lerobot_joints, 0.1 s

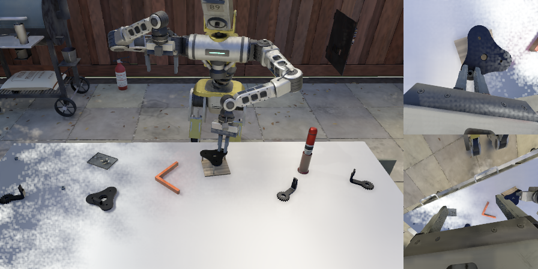R joints 110 52 -71 112 -63 116 -111, 344 -212 1123, 1 0 -100, 0 100 0, 110. L joints 87 28 -102 96 -108 69 61, 494 78 836, 25 -5 -97, -20 -98 0, 16. Torso joints 370. Base. Camera 1587 153 1685, -81 -12 -58, -16 99 1
{"right_j1.pos": 109.6, "right_j2.pos": 51.7, "right_j3.pos": -70.9, "right_j4.pos": 112.4, "right_j5.pos": -63.3, "right_j6.pos": 115.7, "right_j7.pos": -111.1, "right_grip.pos": 100, "left_j1.pos": 86.7, "left_j2.pos": 27.5, "left_j3.pos": -102.0, "left_j4.pos": 95.8, "left_j5.pos": -108.0, "left_j6.pos": 69.0, "left_j7.pos": 61.3, "left_grip.pos": 14, "t1.pos": 370.4, "forward.pos": 0.0, "left.pos": 0.0, "turn_left.pos": 0.0}

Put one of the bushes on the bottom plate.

{"right_j1.pos": 109.6, "right_j2.pos": 51.7, "right_j3.pos": -70.9, "right_j4.pos": 112.4, "right_j5.pos": -63.4, "right_j6.pos": 115.7, "right_j7.pos": -111.1, "right_grip.pos": 100, "left_j1.pos": 86.6, "left_j2.pos": 27.5, "left_j3.pos": -102.0, "left_j4.pos": 95.7, "left_j5.pos": -108.0, "left_j6.pos": 68.9, "left_j7.pos": 61.2, "left_grip.pos": 26, "t1.pos": 370.4, "forward.pos": -0.2, "left.pos": 0.1, "turn_left.pos": 0.0}
